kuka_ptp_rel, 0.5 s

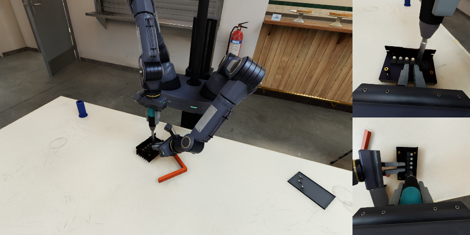R joints -30 38 -11 112 -20 38 48, 405 -74 915, 2 1 -100, -18 -98 -1, 33. L joints 4 72 7 88 39 45 41, 438 -42 795, -25 -79 -56, -95 30 0, 11. Torso joints 542. Base. Camera 1037 223 1420, -78 -24 -57, -33 94 6

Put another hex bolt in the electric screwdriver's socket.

R: GRIP(0.2)
